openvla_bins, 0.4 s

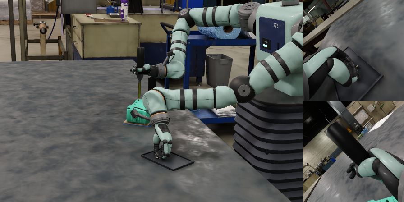R -69 -121 1769, -51 20 -84, -86 -12 50, 0, tips 13 59 90, 17 35 101, 4 29 100. L 25 187 1416, -19 97 13, -54 -21 82, 0, tips 15 -34 89, 16 -45 91, 6 -37 58. Base. Camera 566, 3 -96 -27

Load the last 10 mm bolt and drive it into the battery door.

128 128 128 128 128 128 0 128 128 128 128 128 128 128 128 128 129 117 125 128 128 128 2 129 127 128 128 128 128 128 128 125 128 128 128
